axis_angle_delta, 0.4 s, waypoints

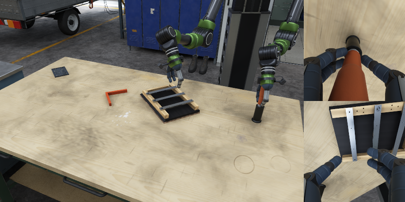R 542 -499 186, -9 9 -99, -88 -48 4, 48, tips 0 -33 145, 12 32 146, -12 32 147. L 595 -75 113, 3 1 -100, 99 -11 3, 24, tips 0 19 143, 12 -21 145, -12 -22 145. Base. Camera 1652 -552 764, -85 -5 -53, -6 100 0

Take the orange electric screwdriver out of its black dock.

right position: 0.1 0.0 0.0; thumb: 0.0 0.0 0.0; index: 0.0 0.0 0.0; middle: 0.0 0.0 0.0
left position: -0.1 0.1 -0.5; rotation: 0.52 0.84 0.17 0.3; gripper: 0.4; thumb: 0.0 -1.4 -0.4; index: 0.0 1.3 -0.3; middle: 0.0 1.3 -0.3
base: 0.0 0.0 0.0
